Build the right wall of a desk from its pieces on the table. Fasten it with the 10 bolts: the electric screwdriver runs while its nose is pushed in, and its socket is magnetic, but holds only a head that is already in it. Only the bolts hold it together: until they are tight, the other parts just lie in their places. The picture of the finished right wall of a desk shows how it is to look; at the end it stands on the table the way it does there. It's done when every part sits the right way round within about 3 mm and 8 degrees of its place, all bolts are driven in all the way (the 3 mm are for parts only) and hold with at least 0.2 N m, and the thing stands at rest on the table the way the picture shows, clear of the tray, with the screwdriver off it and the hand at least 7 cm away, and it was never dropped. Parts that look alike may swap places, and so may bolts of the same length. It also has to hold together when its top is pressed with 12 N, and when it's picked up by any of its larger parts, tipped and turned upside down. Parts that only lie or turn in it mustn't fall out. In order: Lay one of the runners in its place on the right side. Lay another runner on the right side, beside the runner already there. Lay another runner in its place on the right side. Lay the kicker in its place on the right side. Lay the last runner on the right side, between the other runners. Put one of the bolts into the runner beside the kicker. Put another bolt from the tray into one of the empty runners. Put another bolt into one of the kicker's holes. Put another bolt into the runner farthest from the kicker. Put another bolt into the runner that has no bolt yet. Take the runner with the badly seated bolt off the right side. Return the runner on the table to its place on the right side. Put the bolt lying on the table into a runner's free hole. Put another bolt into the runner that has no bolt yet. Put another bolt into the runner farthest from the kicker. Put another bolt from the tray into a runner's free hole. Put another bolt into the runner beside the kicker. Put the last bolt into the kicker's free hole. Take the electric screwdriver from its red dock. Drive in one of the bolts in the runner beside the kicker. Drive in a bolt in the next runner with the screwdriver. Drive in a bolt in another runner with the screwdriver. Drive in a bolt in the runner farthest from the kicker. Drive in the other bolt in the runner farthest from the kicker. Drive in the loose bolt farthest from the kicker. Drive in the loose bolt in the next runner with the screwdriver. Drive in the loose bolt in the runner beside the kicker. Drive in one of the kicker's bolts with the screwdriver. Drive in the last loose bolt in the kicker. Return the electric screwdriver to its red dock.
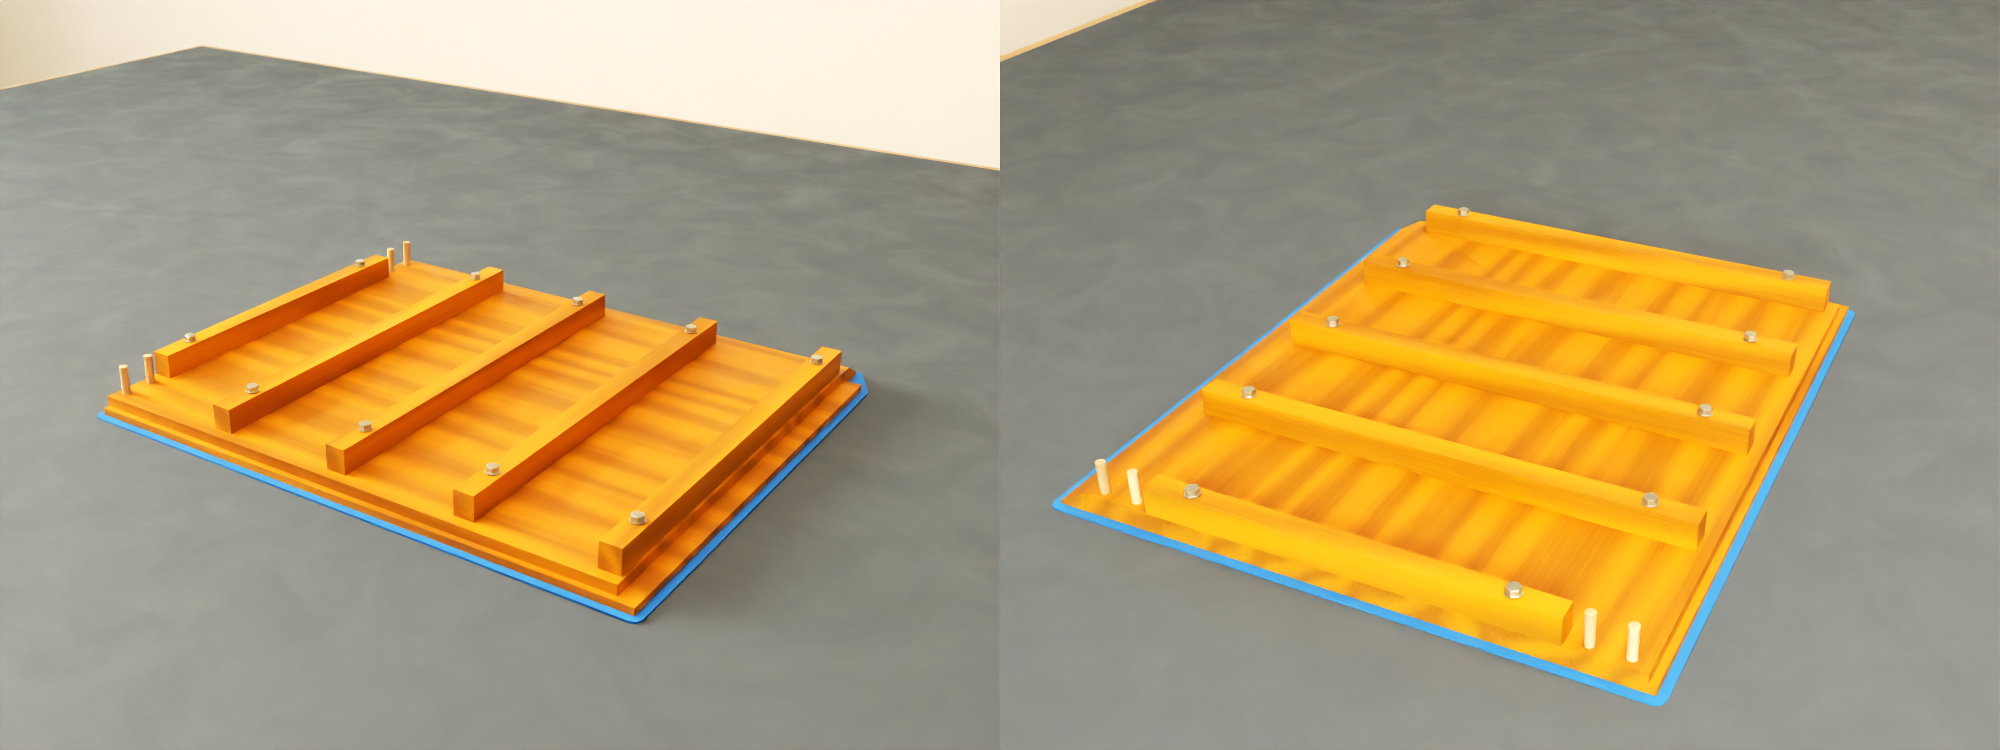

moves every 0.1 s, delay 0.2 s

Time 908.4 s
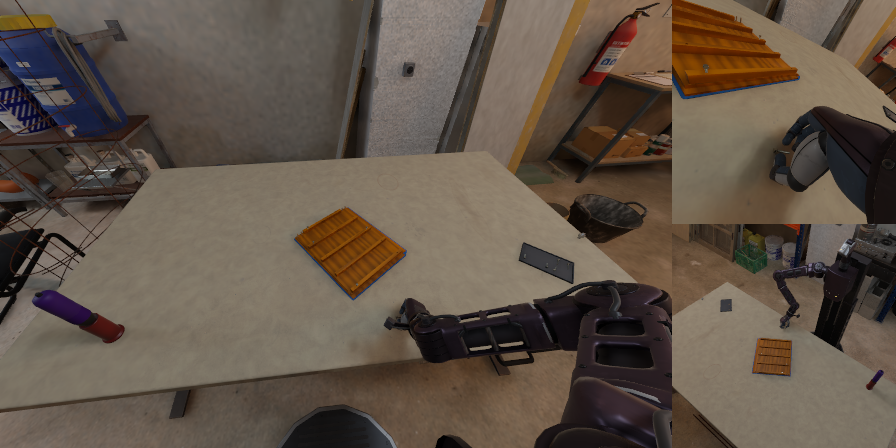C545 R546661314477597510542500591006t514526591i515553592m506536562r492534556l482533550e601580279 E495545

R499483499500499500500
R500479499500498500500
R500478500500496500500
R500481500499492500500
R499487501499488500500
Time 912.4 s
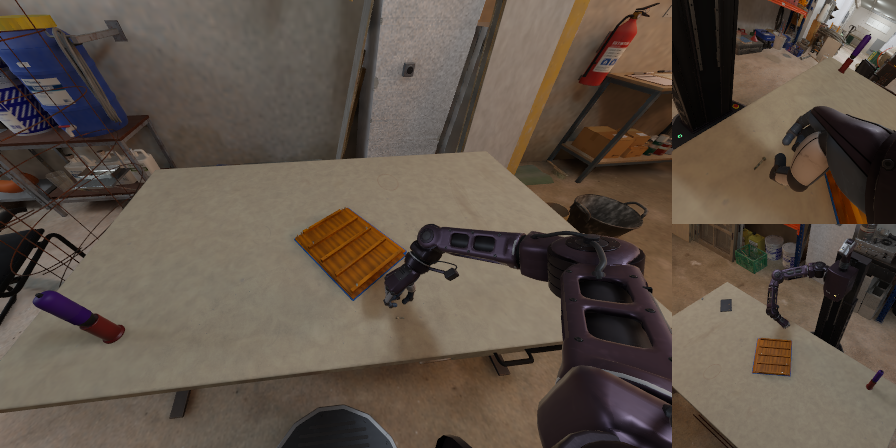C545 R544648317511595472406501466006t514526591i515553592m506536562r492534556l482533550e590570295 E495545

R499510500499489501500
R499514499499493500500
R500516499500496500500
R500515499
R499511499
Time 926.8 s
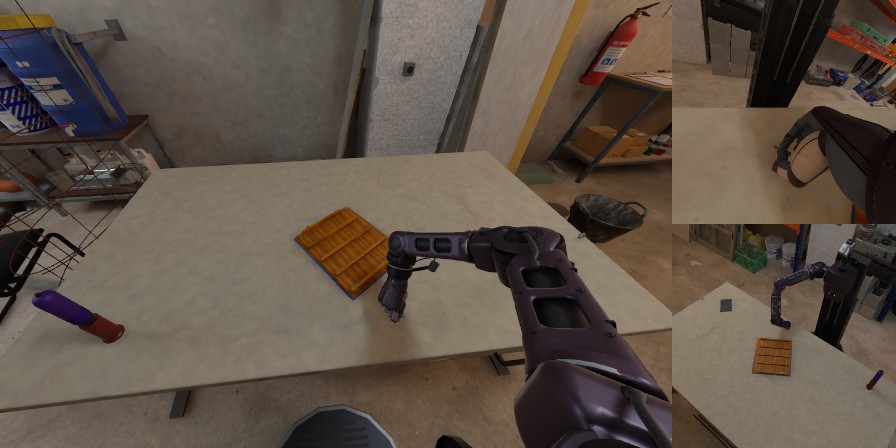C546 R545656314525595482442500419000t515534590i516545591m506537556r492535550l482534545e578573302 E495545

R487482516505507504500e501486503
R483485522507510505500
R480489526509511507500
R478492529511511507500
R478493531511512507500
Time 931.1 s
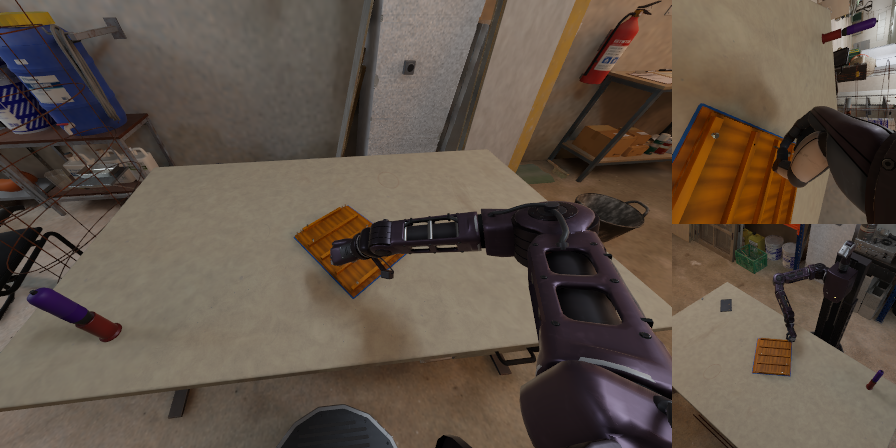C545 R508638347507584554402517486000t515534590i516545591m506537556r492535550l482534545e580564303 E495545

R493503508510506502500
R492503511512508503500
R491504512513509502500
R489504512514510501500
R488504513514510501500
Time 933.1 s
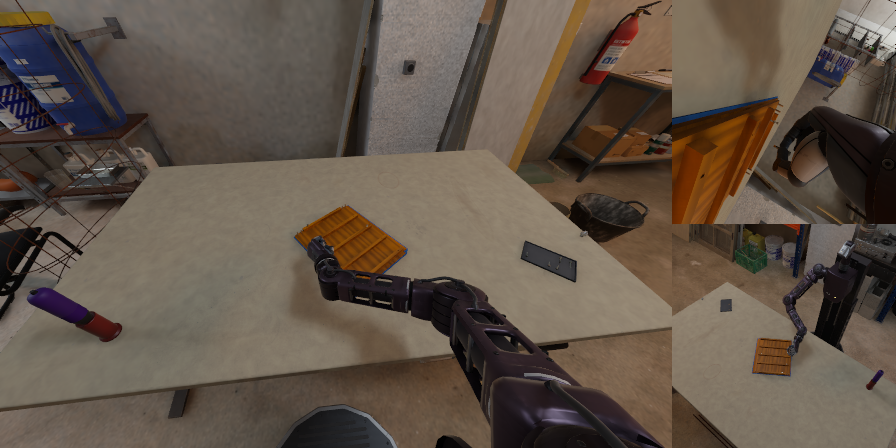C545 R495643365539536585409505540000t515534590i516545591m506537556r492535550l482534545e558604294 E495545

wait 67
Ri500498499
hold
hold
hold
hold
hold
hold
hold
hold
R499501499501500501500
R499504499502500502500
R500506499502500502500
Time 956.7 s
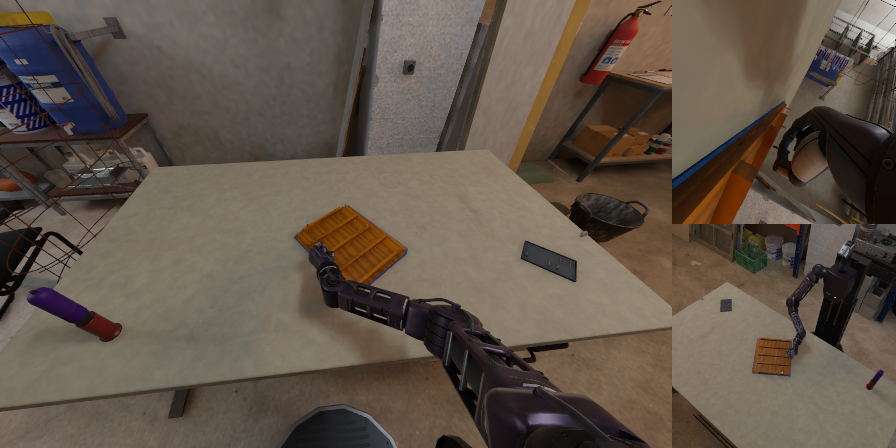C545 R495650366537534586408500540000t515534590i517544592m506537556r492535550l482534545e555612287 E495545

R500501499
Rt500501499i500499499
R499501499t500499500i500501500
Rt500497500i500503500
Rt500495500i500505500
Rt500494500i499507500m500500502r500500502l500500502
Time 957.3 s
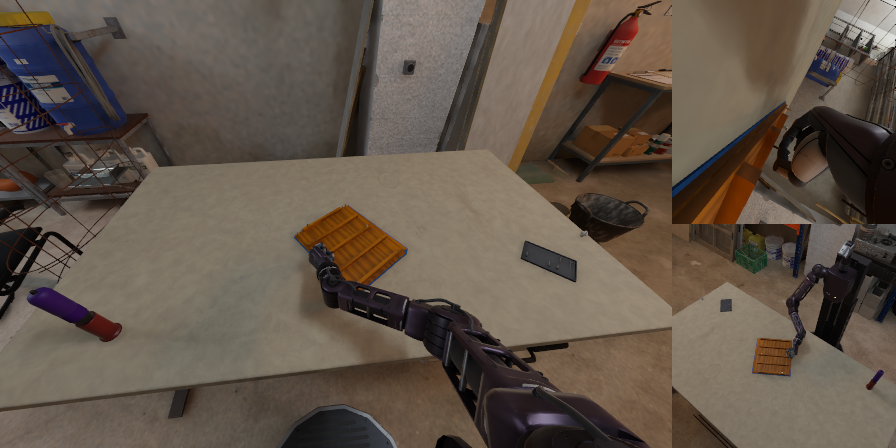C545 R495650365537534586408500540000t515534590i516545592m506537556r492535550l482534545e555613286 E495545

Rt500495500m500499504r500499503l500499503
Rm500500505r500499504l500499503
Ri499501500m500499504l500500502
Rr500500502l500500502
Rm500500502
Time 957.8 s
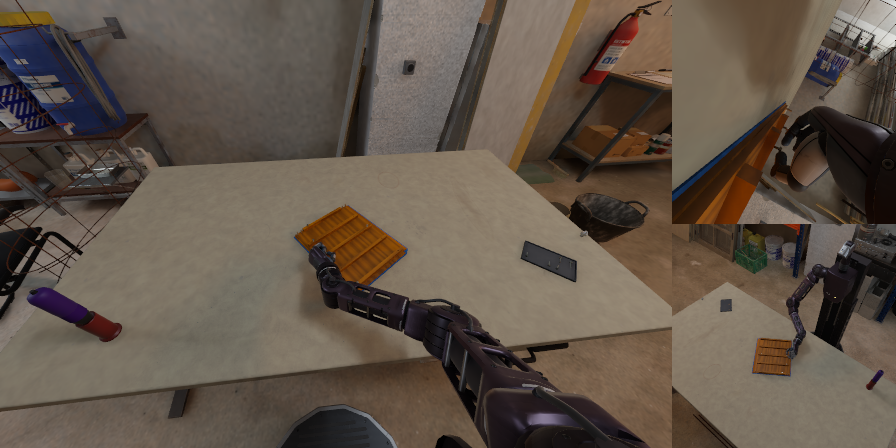C545 R495650365537534586408500540005t515527590i516552592m506537560r492534553l482533548e555613286 E495545

Rr500500501
hold
hold
Re490521475
hold
hold
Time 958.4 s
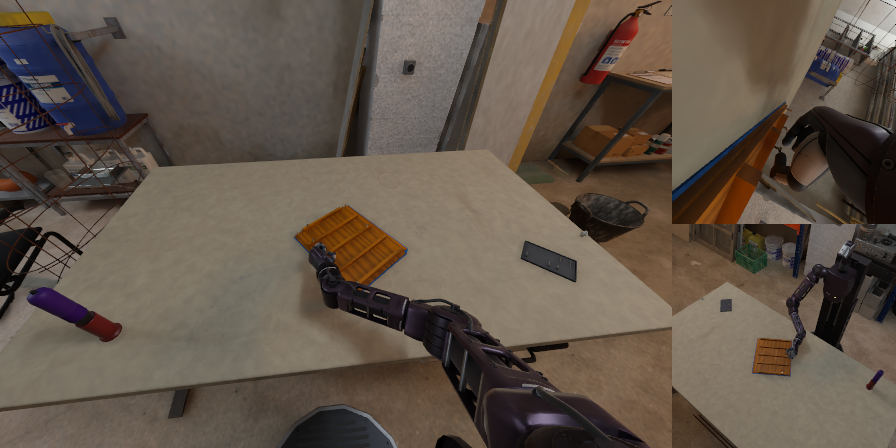C546 R494650366537535586408500539005t515527590i515552592m506537562r492534555l482533550e553616282 E495545

hold
hold
hold
hold
hold
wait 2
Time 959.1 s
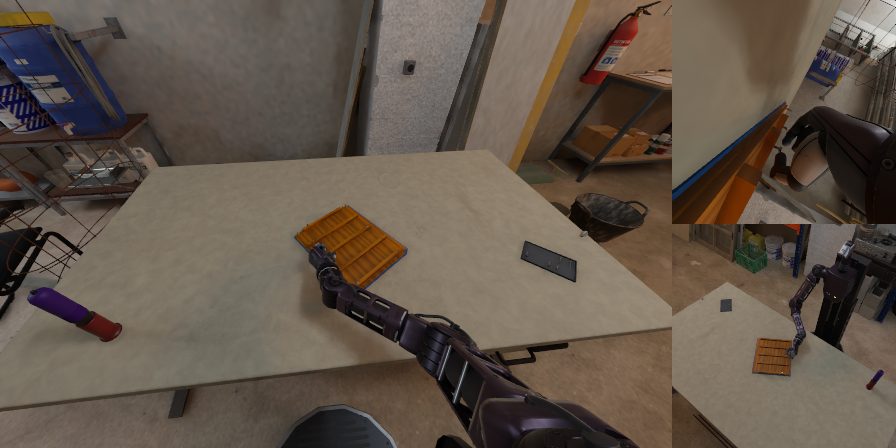C545 R495651365537534586408500540005t515527590i515552592m506537562r492534555l482533550e553618280 E495545

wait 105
R499499500
R499496499
R500491499
R503485500499501500500
R506482501498503501500
R511481503497507501500
R517482505495510502500
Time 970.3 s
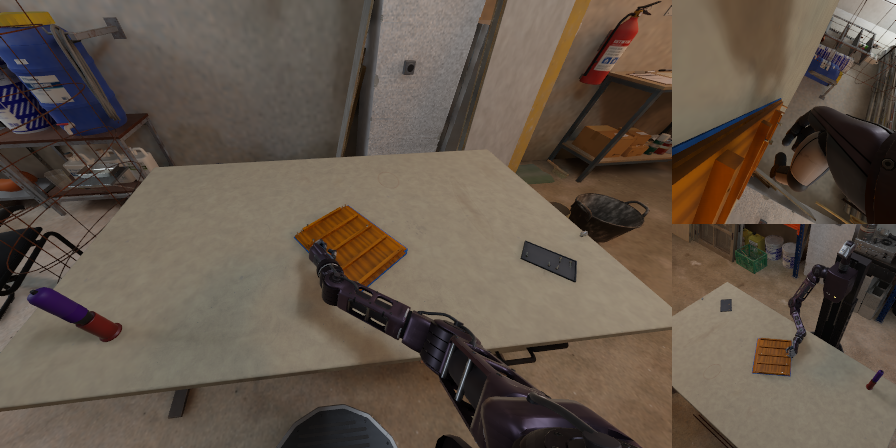C545 R497645366539536585409500541005t515527590i515552592m506537562r492534555l482533550e555616281 E495545

R524488506494513503500
R529493507493516504500t500499500
R530495508492517505500
R531495508492517506500
R531496507493517506500
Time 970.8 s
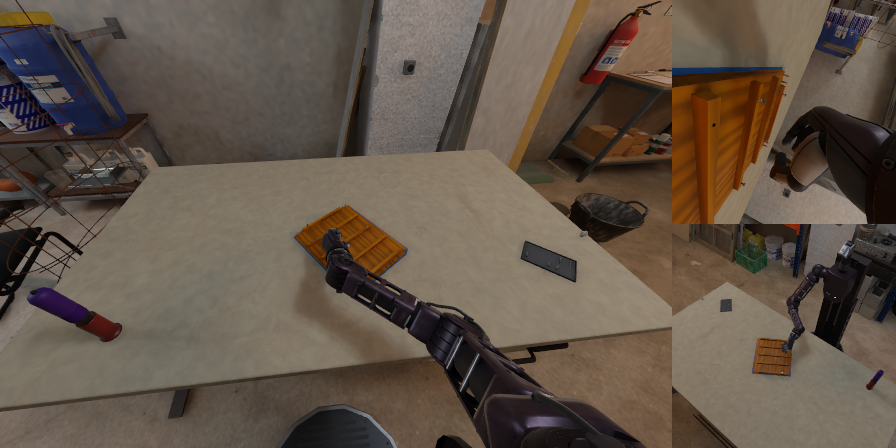C545 R511640369555548568422501563006t515527590i515552592m506537562r492534555l482533550e557614284 E495545

R531495507493517506500
R531493507494517507500
R531492508494517507500i500501500e504493508
R531494507495517507500
R531496505496517508500
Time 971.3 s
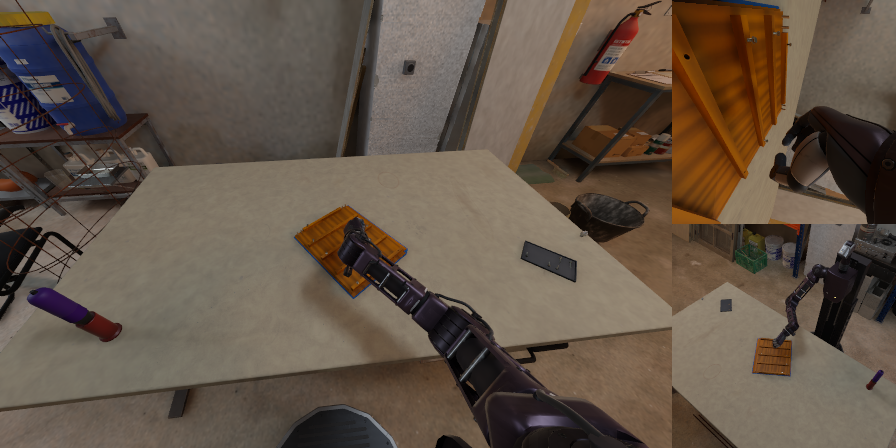C545 R529637372565564542445501584006t514526590i515552592m506537562r492534555l482533550e559612286 E495545

R530496501496517508500
R530495498497517508500
R530495496498518507500
R529495496498518507500e498503497
R527494496499516508500e477514490
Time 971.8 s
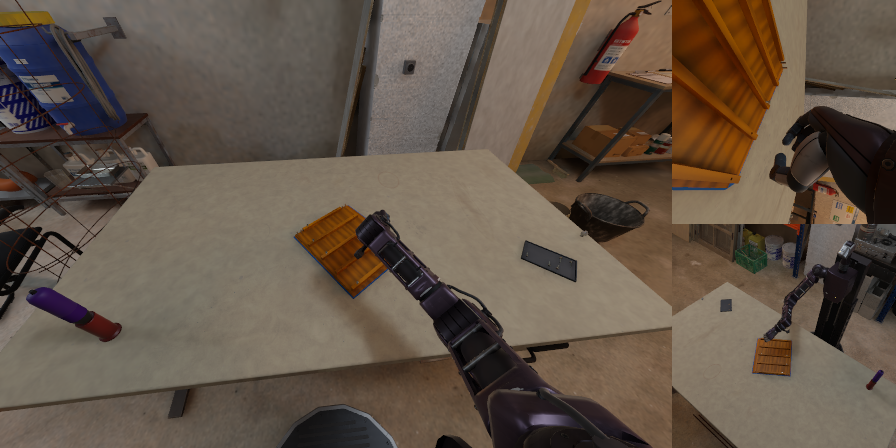C545 R546636372564575516474501597007t514526590i515553592m506537562r492534555l482533550e561610287 E495545

R526495495500516507500e463519488
R528497493500517506500e464513493
R529497494500518507500e471505499
R529496495501517507500e478499503
R529495495501517507500e482496506
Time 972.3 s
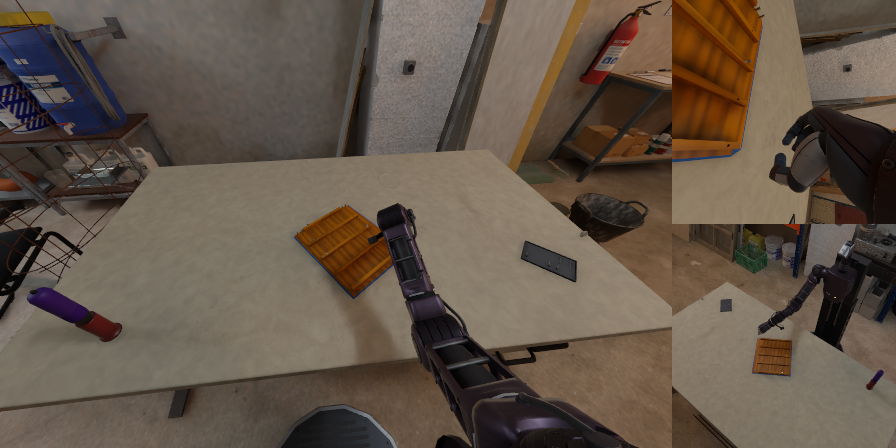C545 R561634369553585497506500600007t514526590i515553592m506537562r492534555l482533550e547616284 E495545

R528495495502517507500e487495508
R528495495502517506500e492494509
R526495495502516506500
R522496495503514505500e497493507
R516496496503510503500
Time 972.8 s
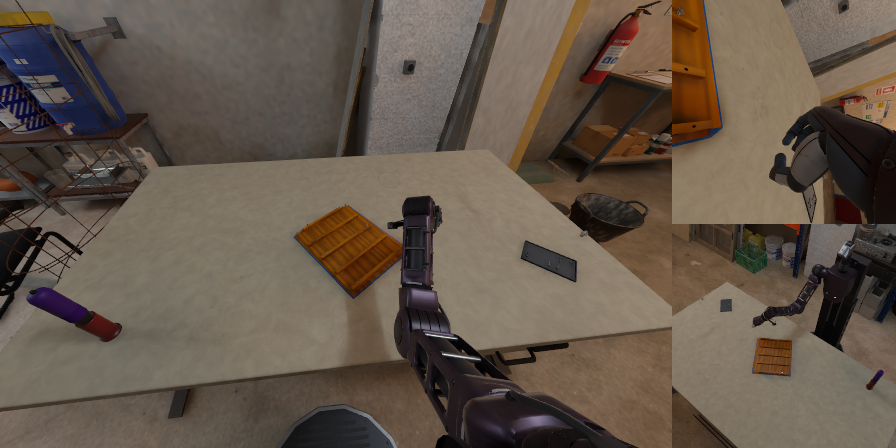C546 R576632366537592485536501593007t514526590i515553592m506537562r492534555l482533550e542613288 E495545

R509497498501506502500
R505498499500503501500
hold
hold
hold
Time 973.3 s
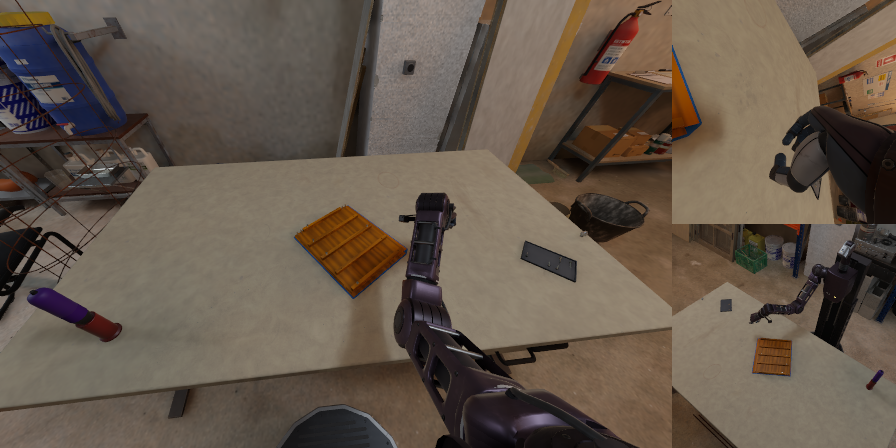C545 R581632365532593483546500589007t514526590i515553592m506537562r492534555l482533550e542611290 E495545

hold
B500497500
B500489500
B500476501
B500463501
B500453501
B500447501
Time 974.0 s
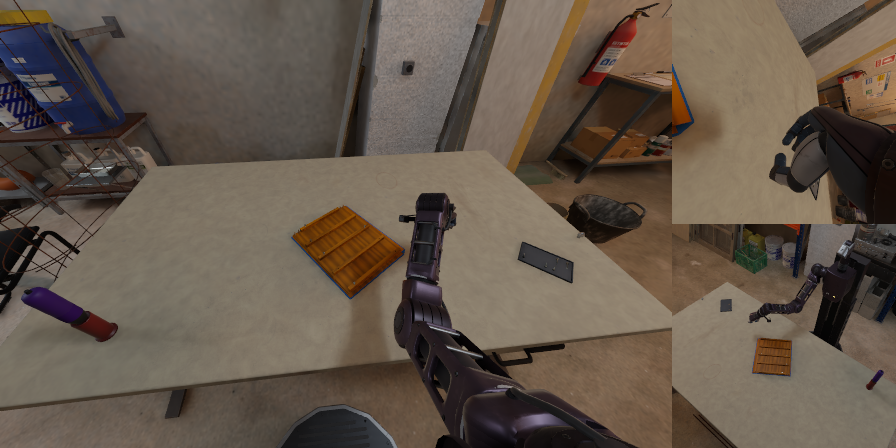C545 R582631365532593483546500589007t514526590i515553592m506537562r492534555l482533550e546611290 E495545

B500445501
B500447501
B500453502
B500461501
B500472501
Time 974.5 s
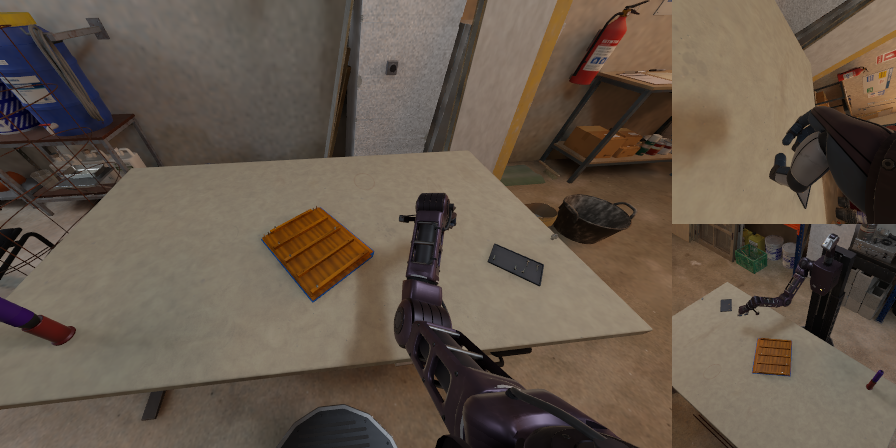C546 R581632365532593483546500589007t514526590i515553592m506537562r492534555l482533550e543611290 E495545

B500485500
hold
hold
hold
hold
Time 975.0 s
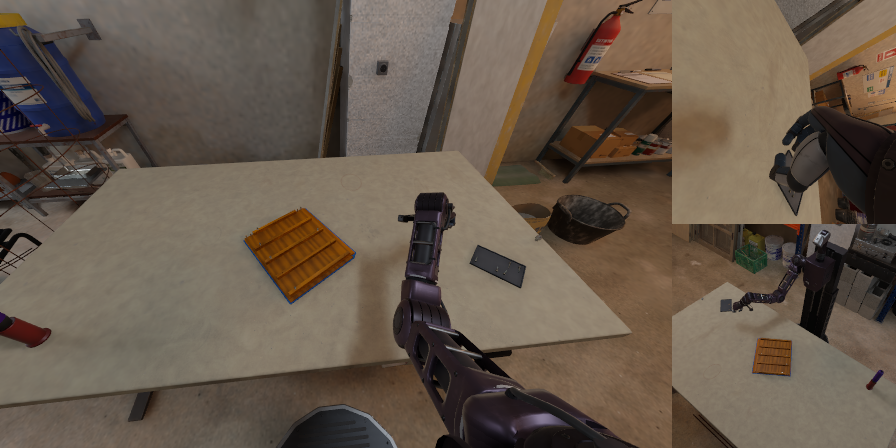C546 R580632365532593483546500589007t514526590i515553592m506537562r492534555l482533550e541612289 E495545

hold
hold
hold
hold
hold
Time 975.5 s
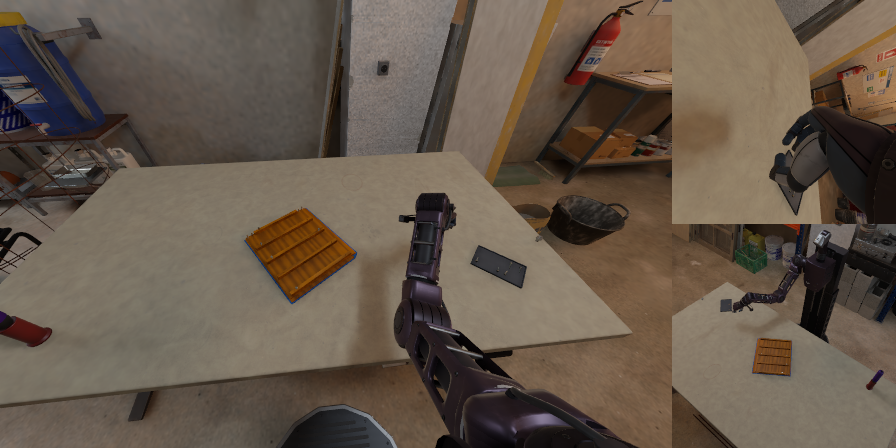C545 R581632365532593483546500589007t514526590i515553592m506537562r492534555l482533550e541611289 E495545

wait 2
R500499499500501500500
R501499498501502501500
R503500497501505502500
R505502496502508503500e496498502
R508502496503511505500
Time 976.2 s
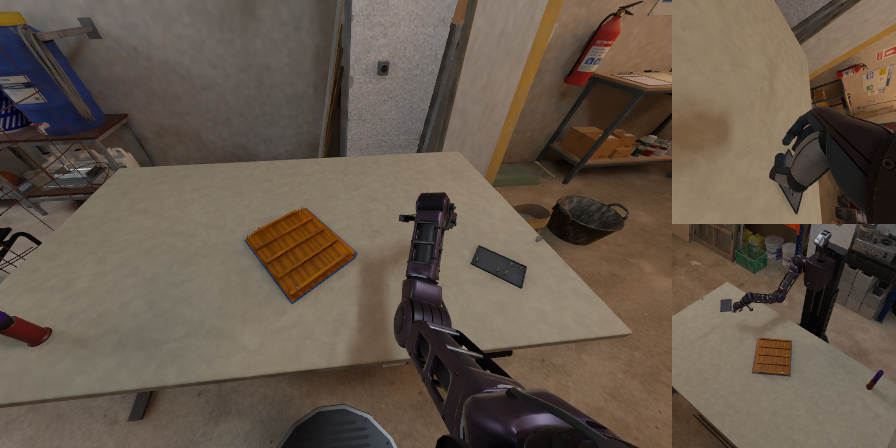C545 R582632364530594483548500588007t514526590i515553592m506537562r492534555l482533550e542611290 E495545

R510502495504514506500
R512502495505516506500e497496505
R512502494506516506500e492495505
R511502494506516505500
R511502494506517505500
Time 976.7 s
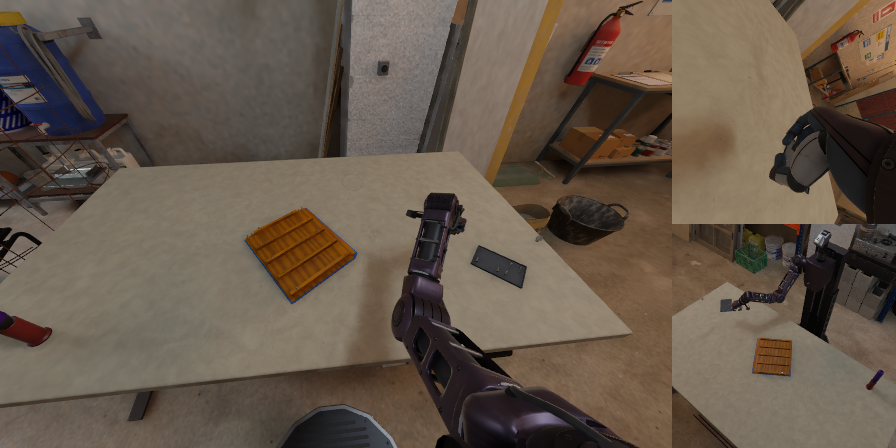C545 R587634362516597484568501573007t514526590i515553592m506537562r492534555l482533550e539609292 E495545

R512504495507517505500
R511504495507517505500
R511504495507516504500
R513504493507516503500
R516504492507516503500
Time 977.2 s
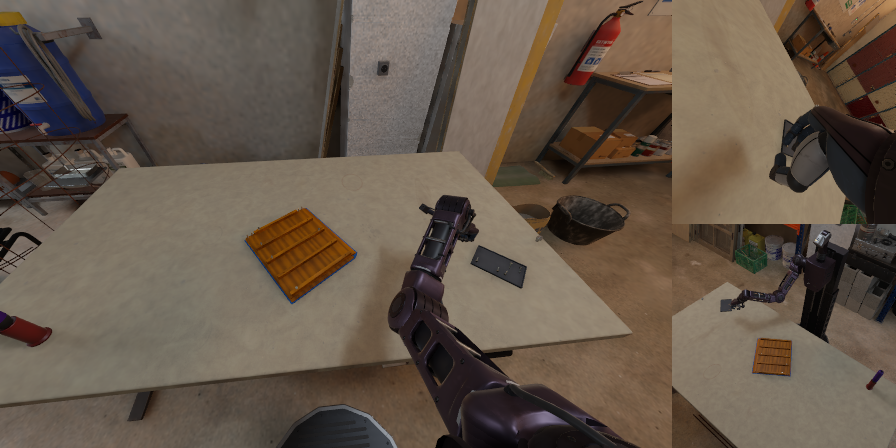C546 R593636360503600493587501549007t514526590i515553592m506537562r492534555l482533550e540608293 E495545

R520504491507516502500
R524505490508517502500
R526506487508517501500
R527507486507517501500
R528508486507517500500
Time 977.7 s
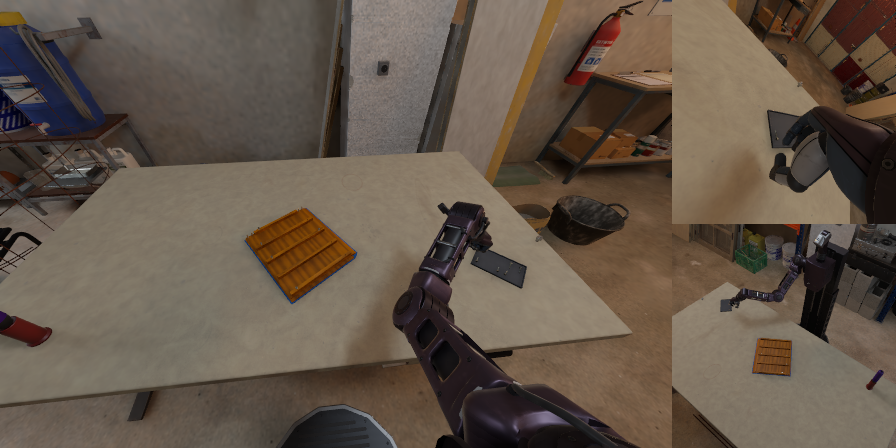C546 R604639356498600508598500520007t514526590i515553592m506537562r492534555l482533550e543609292 E495545

R528508487507516500500
R529506488508516499500
R528506488507516499500
R527507488507516499500
R524510489506514498500
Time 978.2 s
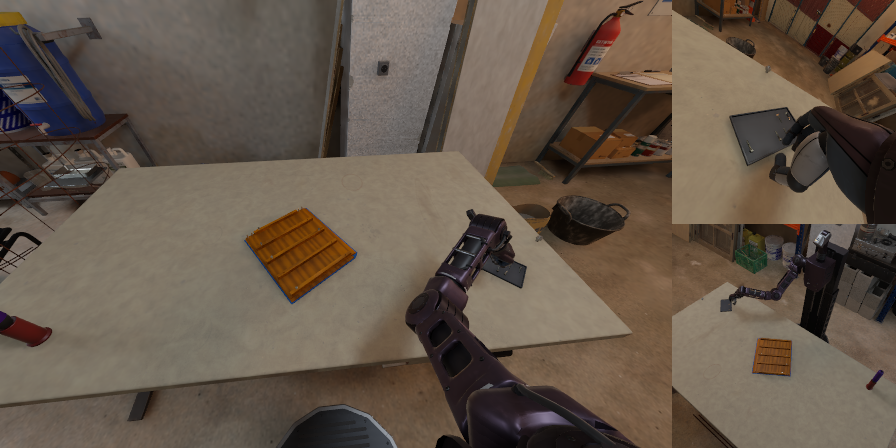C545 R619643350502598522599500489007t514526590i515553592m506537562r492534555l482533550e550609291 E495545

R518513491505511498500
R512515493503508499500
R506515496502505499500
R503513498
R500510500
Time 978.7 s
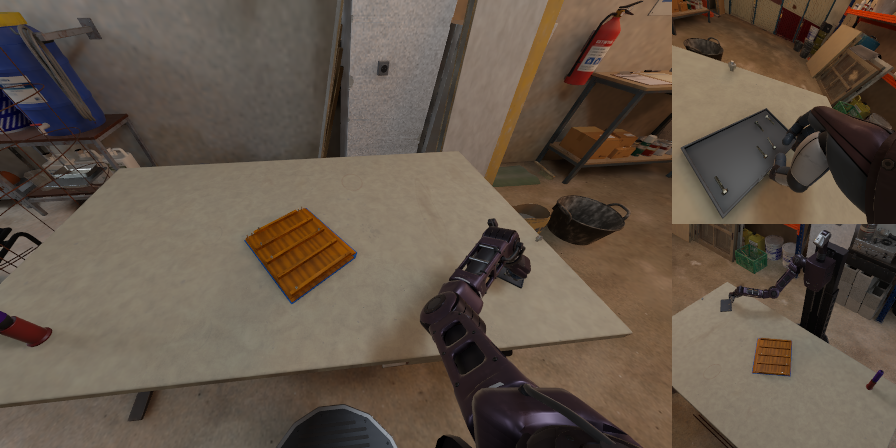C545 R630650345509595529595500468007t514526590i515553592m506537562r492534555l482533550e556609290 E495545

R499506500
R499502500
hold
R499499499
hold
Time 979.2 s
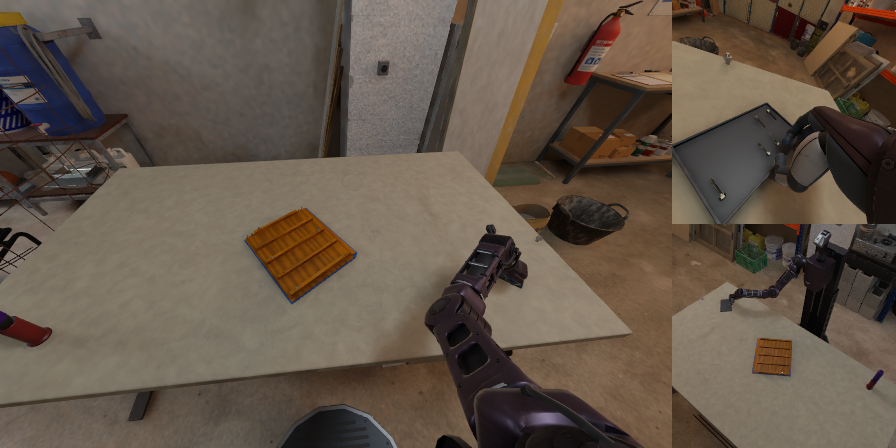C545 R631654345510595529595500467007t514526590i515553592m506537562r492534555l482533550e557609290 E495545

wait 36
R500500501500501500500
R500501502
R501501504501502500500
R501501504501502500500
R500502504500502500500
R500503503500502500500
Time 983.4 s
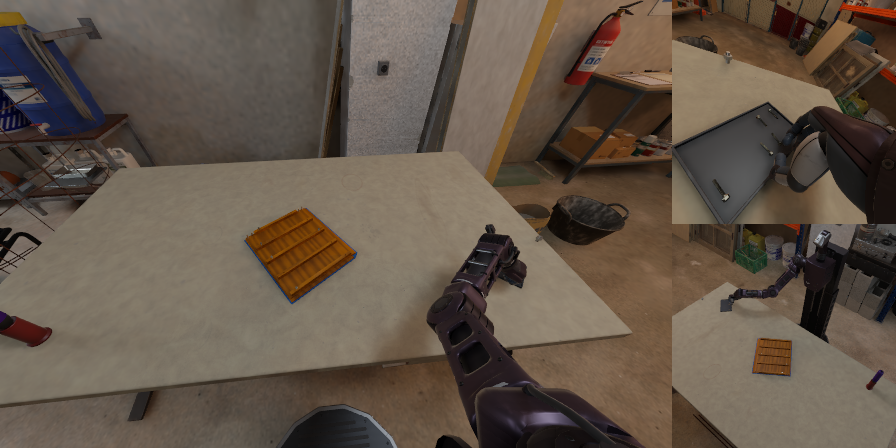C545 R631655347511595529594500465007t514526590i515553592m506537562r492534555l482533550e559607291 E495545

R500502503500502500500
R500501503500502500500
R500502503501502500500
R500502502
R500503501500501500500
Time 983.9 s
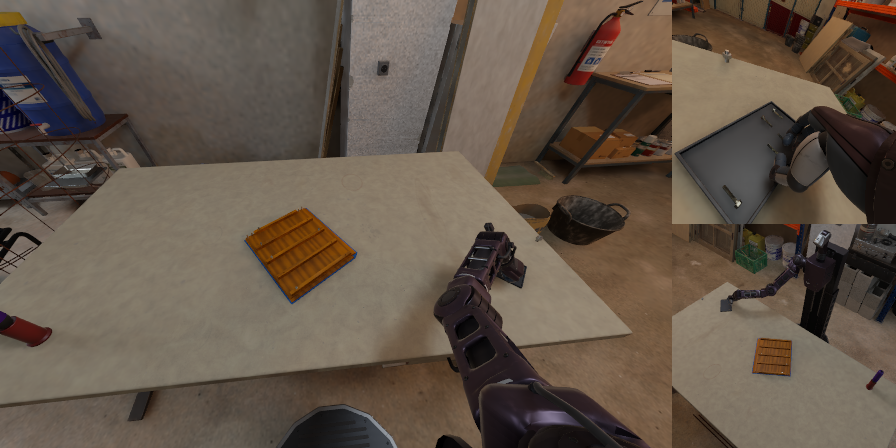C545 R631657349512595529592500462007t514526590i515553592m506537562r492534555l482533550e562604292 E495545

R500503501
hold
R499500500
R499500499
hold
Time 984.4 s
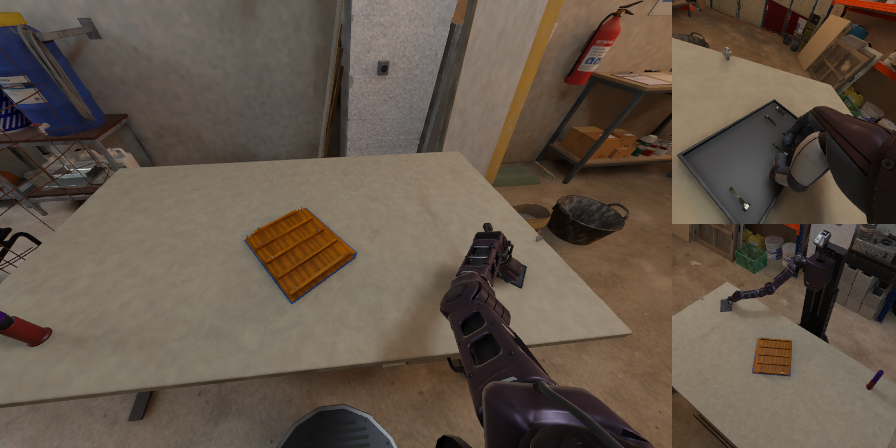C545 R632659350512595529592500461007t514526590i515553592m506537562r492534555l482533550e564603293 E495545

hold
hold
hold
hold
R499500499
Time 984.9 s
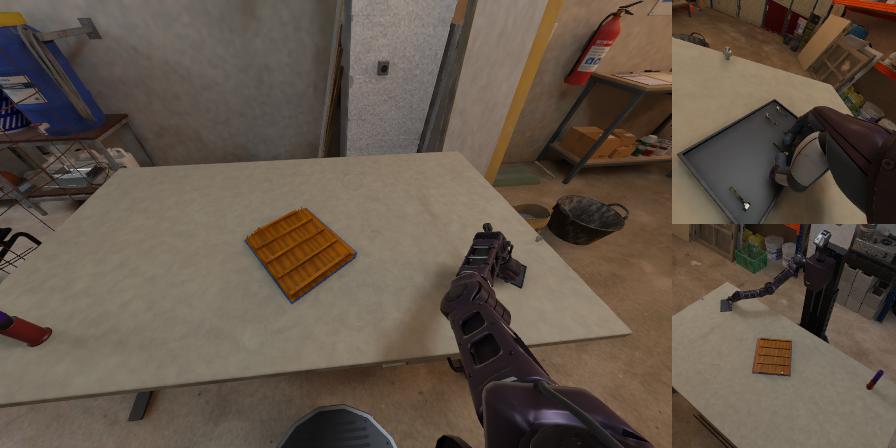C545 R632659350512595529592500461007t514526590i515553592m506537562r492534555l482533550e564603293 E495545

R499501499
hold
R499501499
Rt500503501i500497501
Rt500502500i500498500
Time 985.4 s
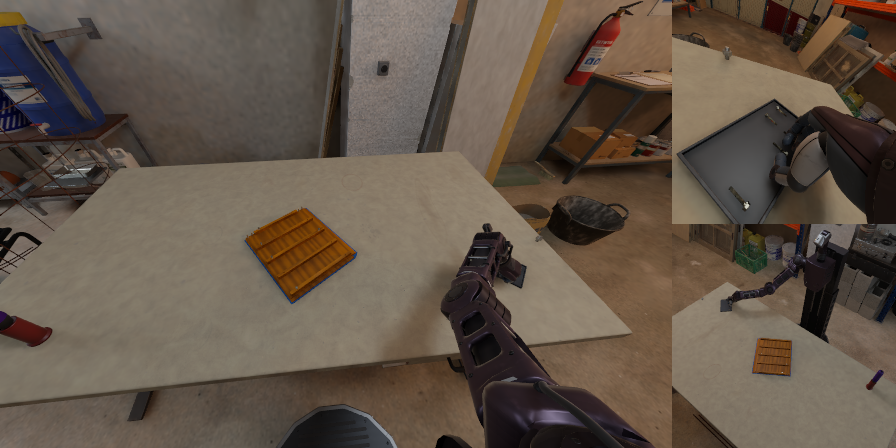C545 R632659350512595529592500461006t514526590i515553591m506537562r492534555l482533550e564603293 E495545

R498501500t501505498i501496498m500500497r500500498l500500498
R497501500t501505498i501495498
R497500500500500500500r500500497l501500498
Rm500500497l501500498
R499499499t500502500i500498500r500500498
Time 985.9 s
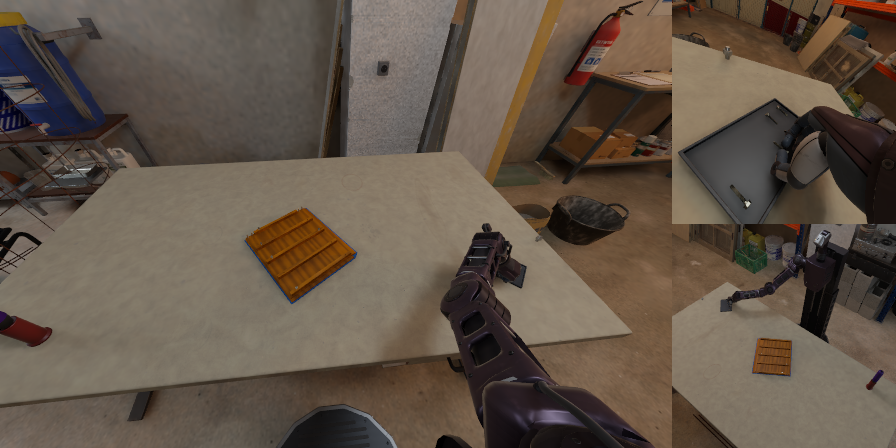C546 R631659350512595529592500461000t515532589i516547590m506537560r492534553l483533548e564603293 E495545

R499500499t500502500m500500497r500500498l500500498
Rt500503500i500498500m500500497r500500498l500500498
R500500499t500502500r500500498l500500498
Ri500498500m500500498r500501498
Rl500501499
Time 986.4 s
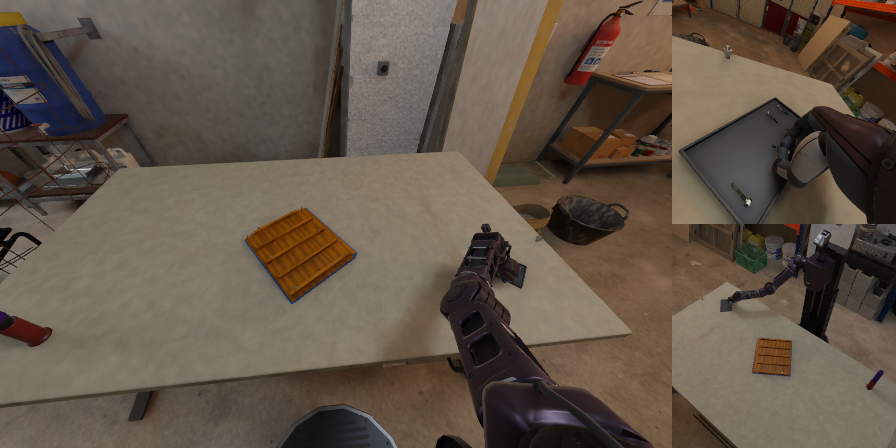C545 R631660350512595529592500461000t515534589i516546590m506537555r492534550l483533545e564603293 E495545

hold
Rt500502499r500501500
Rt500503499
Rl500501500
Rm500500501
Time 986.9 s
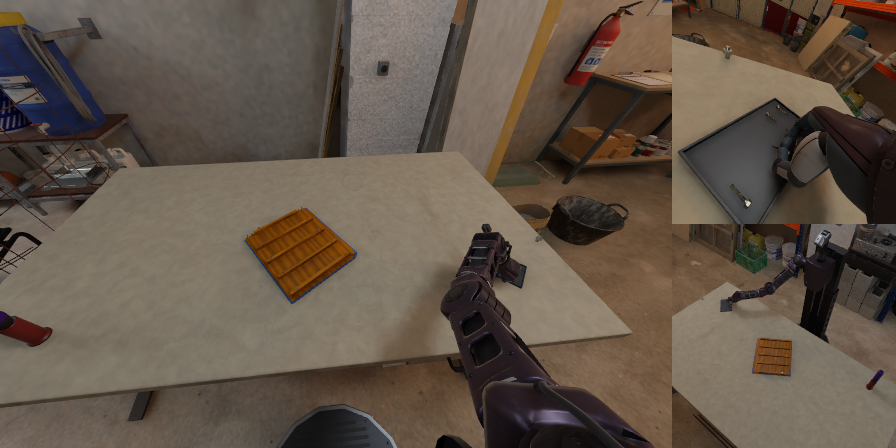C545 R632659350512595529592500461000t515534589i516545590m506537554r492535549l483534544e564603293 E495545

Ri501498499e508503494
hold
R499499499
R499496499i500498499m500500499
R500492499t500502499
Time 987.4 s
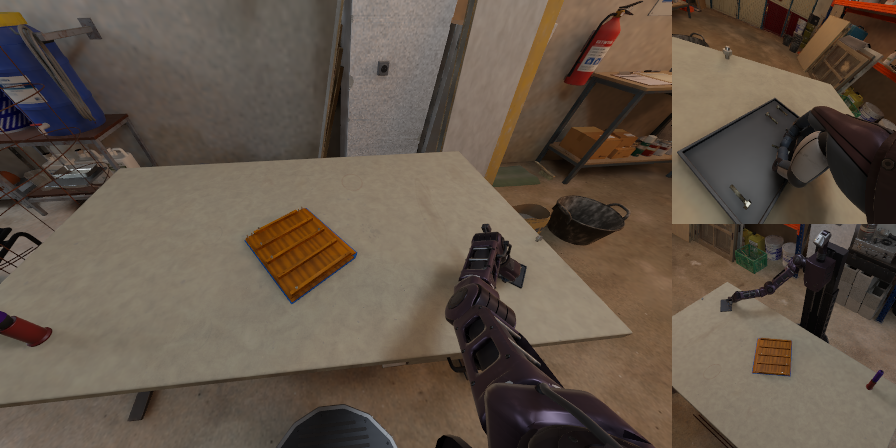C545 R631659350512595529592500461000t515534589i517545590m506537555r492535549l482535544e565604292 E495545

R500490499
R499490500m500500501
R499492500i500498500
R499495499
R499498499l500500501
